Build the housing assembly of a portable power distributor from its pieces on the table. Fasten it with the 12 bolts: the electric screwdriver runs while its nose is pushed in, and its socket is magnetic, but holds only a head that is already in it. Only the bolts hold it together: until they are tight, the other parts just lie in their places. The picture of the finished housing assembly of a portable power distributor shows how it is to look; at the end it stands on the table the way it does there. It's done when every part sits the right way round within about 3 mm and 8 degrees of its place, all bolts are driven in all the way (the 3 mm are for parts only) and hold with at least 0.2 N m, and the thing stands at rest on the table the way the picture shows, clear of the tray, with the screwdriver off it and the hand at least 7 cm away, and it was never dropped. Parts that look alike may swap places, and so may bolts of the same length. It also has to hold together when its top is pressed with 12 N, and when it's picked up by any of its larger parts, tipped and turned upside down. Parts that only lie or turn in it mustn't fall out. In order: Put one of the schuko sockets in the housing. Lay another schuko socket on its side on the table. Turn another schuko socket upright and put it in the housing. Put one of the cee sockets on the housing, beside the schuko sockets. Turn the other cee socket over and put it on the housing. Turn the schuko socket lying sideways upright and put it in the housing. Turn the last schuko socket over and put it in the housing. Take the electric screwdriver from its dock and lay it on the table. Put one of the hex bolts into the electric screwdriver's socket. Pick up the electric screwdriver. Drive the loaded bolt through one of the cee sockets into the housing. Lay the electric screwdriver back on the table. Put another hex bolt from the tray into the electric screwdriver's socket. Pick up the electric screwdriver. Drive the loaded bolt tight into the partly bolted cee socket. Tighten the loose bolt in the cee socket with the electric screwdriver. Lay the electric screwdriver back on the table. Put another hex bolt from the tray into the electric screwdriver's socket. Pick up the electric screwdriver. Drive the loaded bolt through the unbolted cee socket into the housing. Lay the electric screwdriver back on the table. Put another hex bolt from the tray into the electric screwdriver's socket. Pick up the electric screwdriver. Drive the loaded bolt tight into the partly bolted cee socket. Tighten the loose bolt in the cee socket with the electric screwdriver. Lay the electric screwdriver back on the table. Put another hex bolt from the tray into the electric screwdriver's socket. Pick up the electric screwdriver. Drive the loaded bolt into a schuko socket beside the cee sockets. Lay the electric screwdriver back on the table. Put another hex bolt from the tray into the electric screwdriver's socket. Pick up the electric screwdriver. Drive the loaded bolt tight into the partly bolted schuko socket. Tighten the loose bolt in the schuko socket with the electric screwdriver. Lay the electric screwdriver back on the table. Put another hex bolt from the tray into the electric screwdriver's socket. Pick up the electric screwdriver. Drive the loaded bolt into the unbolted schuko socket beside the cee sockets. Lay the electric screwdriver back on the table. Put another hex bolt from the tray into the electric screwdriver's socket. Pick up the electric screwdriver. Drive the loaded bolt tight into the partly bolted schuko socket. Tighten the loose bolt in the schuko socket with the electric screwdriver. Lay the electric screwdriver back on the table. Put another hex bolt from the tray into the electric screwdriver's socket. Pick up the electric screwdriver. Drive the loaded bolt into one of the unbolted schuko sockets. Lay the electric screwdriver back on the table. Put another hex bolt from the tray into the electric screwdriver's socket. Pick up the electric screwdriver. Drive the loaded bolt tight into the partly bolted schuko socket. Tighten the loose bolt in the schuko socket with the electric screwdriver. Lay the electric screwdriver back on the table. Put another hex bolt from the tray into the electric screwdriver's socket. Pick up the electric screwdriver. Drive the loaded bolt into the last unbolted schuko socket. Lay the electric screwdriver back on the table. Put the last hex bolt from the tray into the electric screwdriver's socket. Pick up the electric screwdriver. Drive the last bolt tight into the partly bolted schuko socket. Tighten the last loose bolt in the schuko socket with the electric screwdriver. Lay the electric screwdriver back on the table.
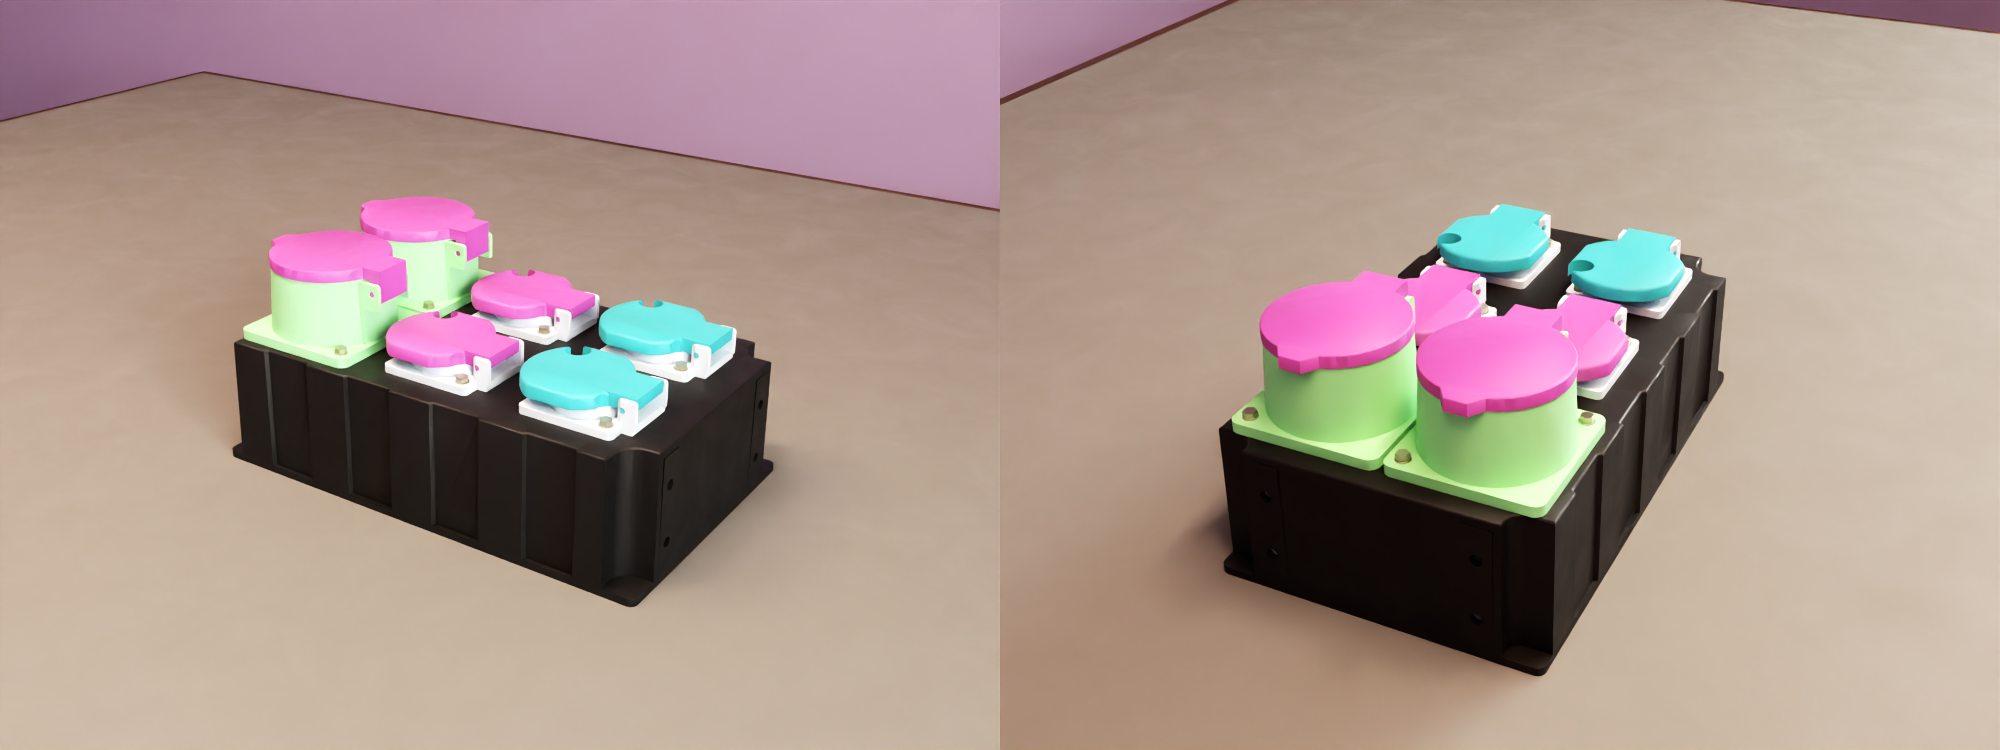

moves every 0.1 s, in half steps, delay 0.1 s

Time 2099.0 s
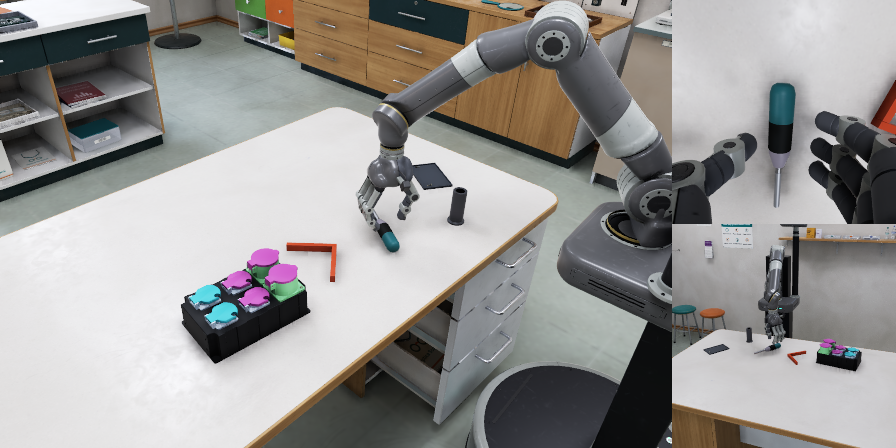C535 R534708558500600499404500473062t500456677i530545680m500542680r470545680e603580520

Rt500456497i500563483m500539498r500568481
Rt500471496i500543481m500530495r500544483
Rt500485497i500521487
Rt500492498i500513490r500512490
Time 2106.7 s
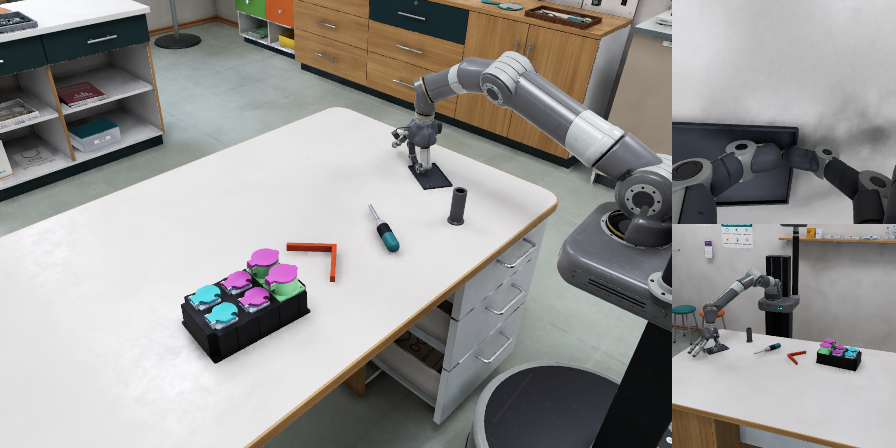C535 R566728659497599512472488595003t500486658i530622659m500512660r470625657e599619566

R501498498t500504500m500496501
R501496498t500500499i500502498m500499500
R500490500t500501498i500499500m500496498r500495504
R500482500i500497503m500496497r500493506
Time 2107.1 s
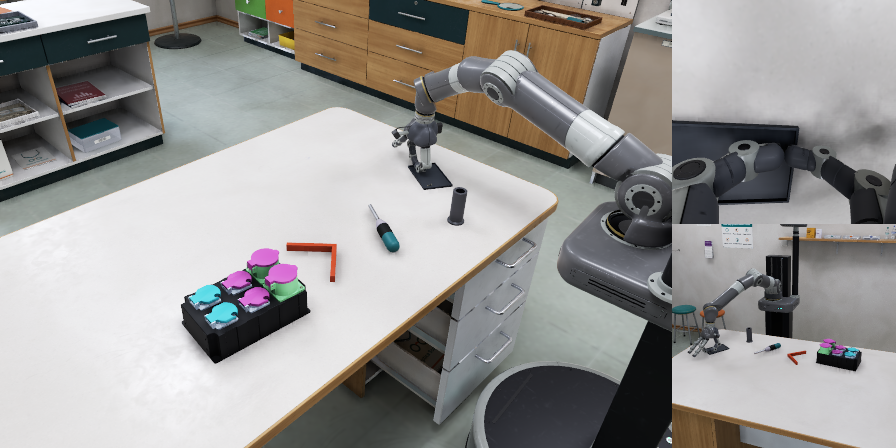C535 R566727659497599512472488595000t500487658i530622660m500510661r470624657e599618566

R500486500t500503498i500496503m500495497r500493506
R500494500i500497502m500496498r500492506
Ri500497502r500492506
Ri500494504r500493505
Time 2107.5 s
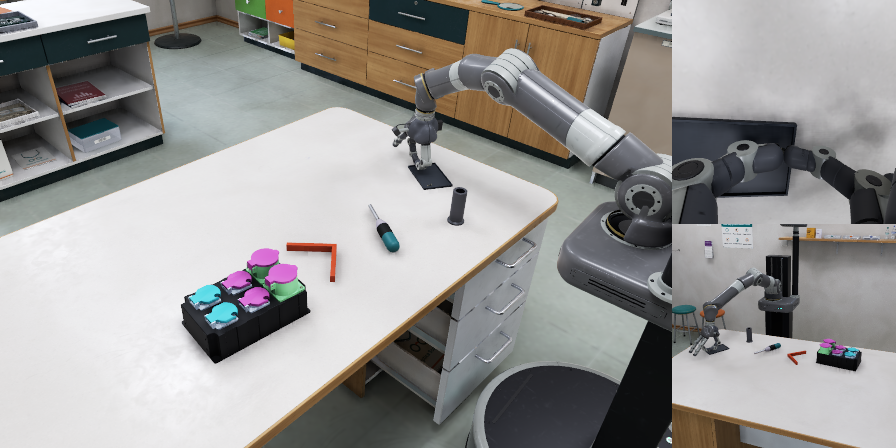C535 R566725659497599512472488595000t500487658i530616664m500510660r470615665e599617566

Ri500494504r500494504
Ri500494504
Ri500495503r500497502
Ri500495503r500497501
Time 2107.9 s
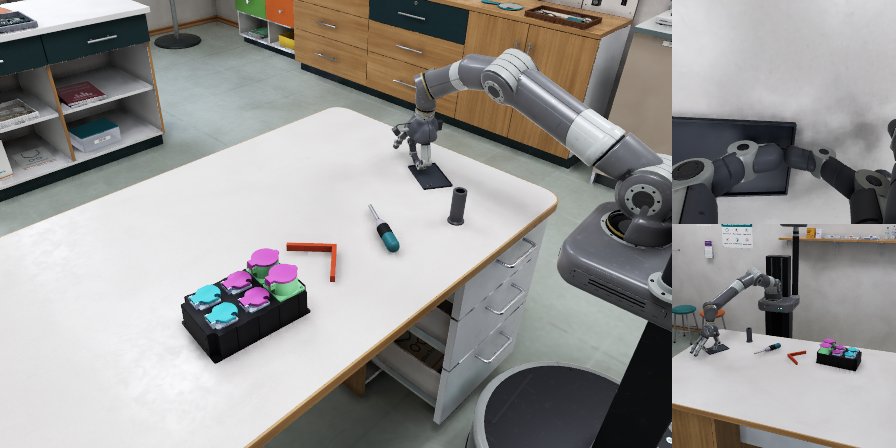C535 R566725659497599512472488595000t500487658i530609669m500510660r470608670e599617566

hold
Rt500503499r500498501
hold
hold
hold
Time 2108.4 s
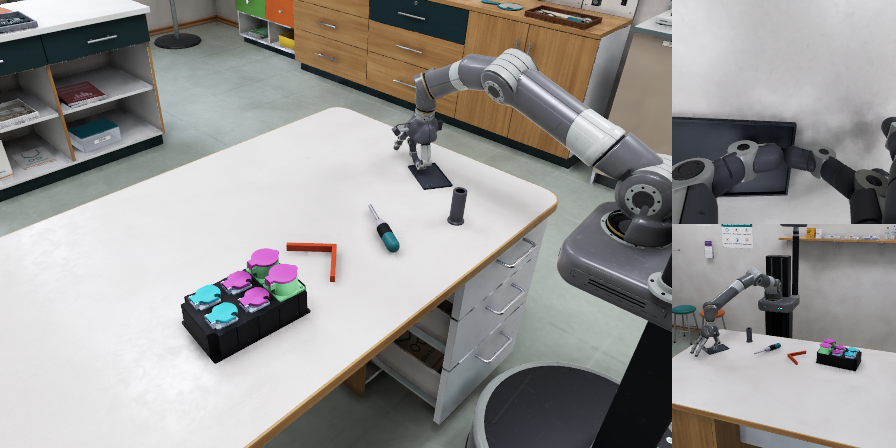C535 R566725659497599512472488595000t500487658i530606671m500510660r470605671e599617566

hold
hold
hold
Rm500495497
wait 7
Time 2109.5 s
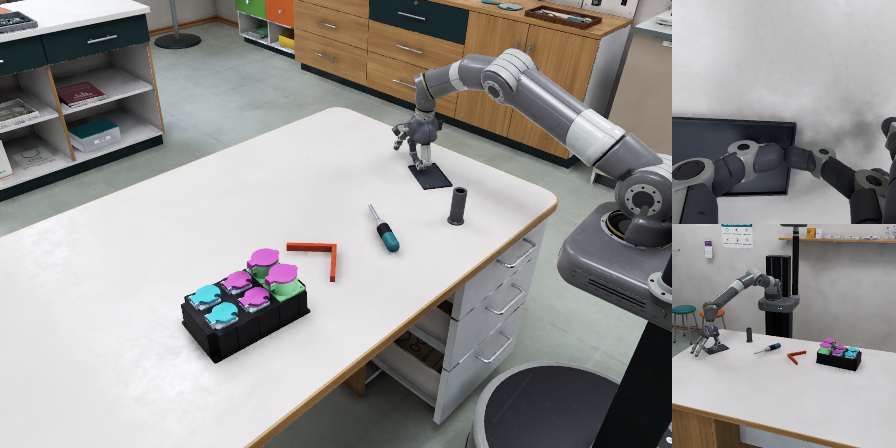C535 R566725659497599512472488595000t500487658i530606671m500510660r470605671e599617566

hold
hold
hold
hold
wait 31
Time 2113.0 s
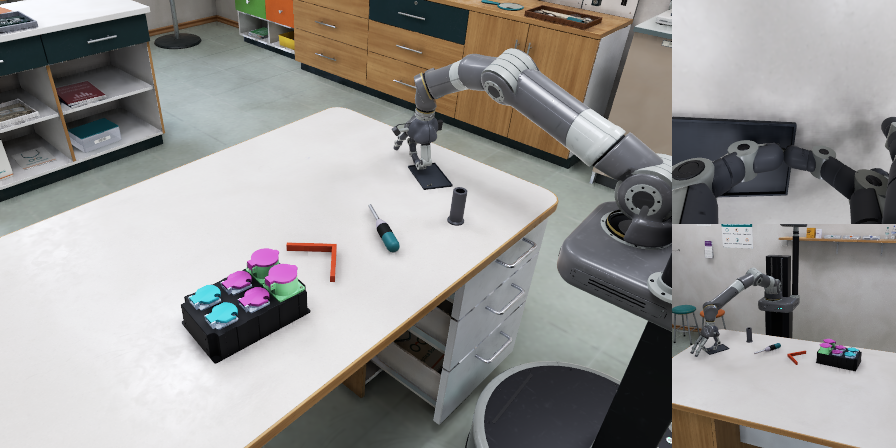C535 R566725659497599512472488595000t500487658i530606671m500510660r470605671e599617566

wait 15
R501498498
R504498495497500500500
R505496491
R506498490496500499500
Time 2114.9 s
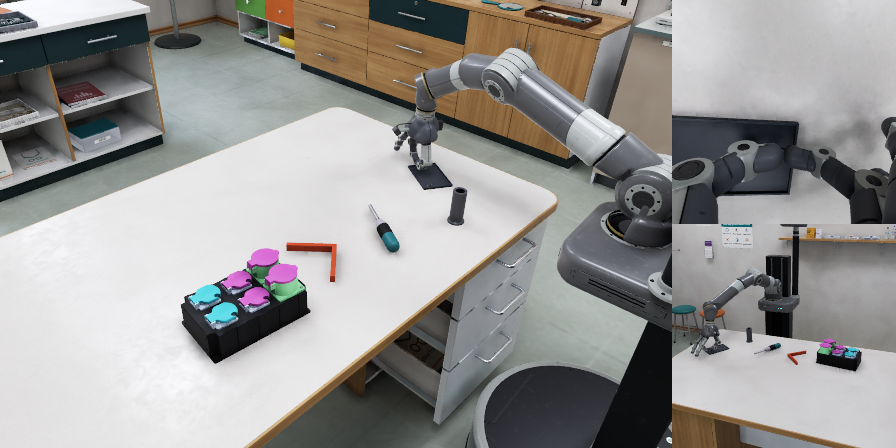C535 R566724658497599511472489595000t500487658i530606671m500510660r470605671e599617566

R506502490496500499500
R508510494496500499500
R505514494
R501516496
